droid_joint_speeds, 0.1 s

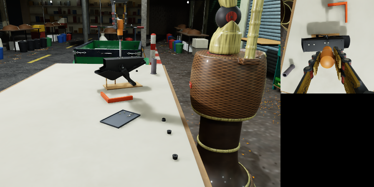R joints 3 11 20 88 0 62 63, 611 -31 356, -1 0 -100, 91 40 -1, 36. Torso joints 237. Base. Camera 461 1291 400, 2 -95 -31, -100 -3 1

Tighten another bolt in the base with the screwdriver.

[0.03, -0.07, 0.02, 0.07, 0.00, -0.02, -0.03, 0.85, 0.000, 0.000, 0.000, 0.00]
